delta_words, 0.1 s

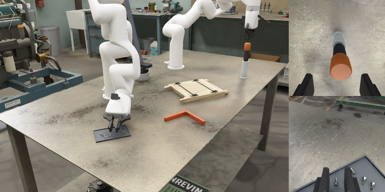R -145 553 983, -17 43 -89, -98 0 18, 20. L 637 325 1650, 0 100 0, -64 0 -77, 62. Camera 596, -1 39 92, 100 3 0

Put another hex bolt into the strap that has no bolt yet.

R left 1 down 3 near 1 ccw 2 close 9 L right 0
